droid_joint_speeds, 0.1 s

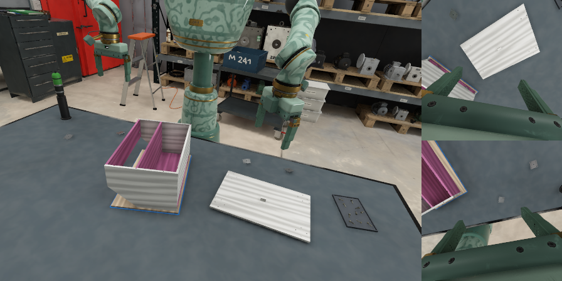R joints 32 44 -62 100 78 -97 79, 363 -242 294, 0 0 -100, 0 -100 0, 110. L joints 53 30 -66 35 94 -81 -21, 509 379 270, -4 -4 -100, 72 69 -6, 110. Torso joints 644. Base. Camera 1128 354 574, -84 -20 -51, -29 95 10

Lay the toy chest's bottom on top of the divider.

[0.00, -0.01, 0.00, -0.01, 0.00, 0.00, 0.00, 0.00, -0.01, 0.09, 0.12, -0.22, -0.04, 0.17, -0.33, 0.00, 0.000, 0.000, 0.000, 0.00]
